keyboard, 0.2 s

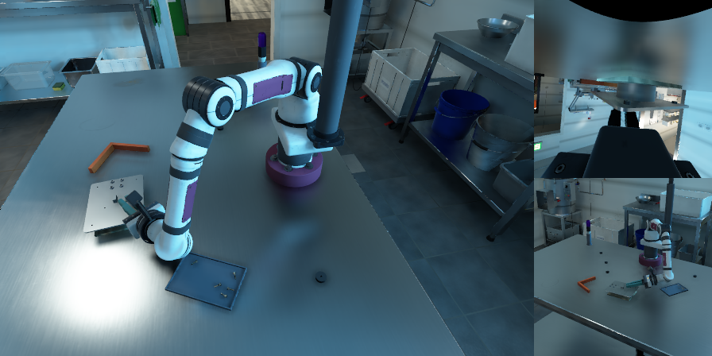R -350 539 492, -70 24 67, -69 2 -72, 6. Camera 588, 0 68 73, 100 0 0

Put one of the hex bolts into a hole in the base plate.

> z15
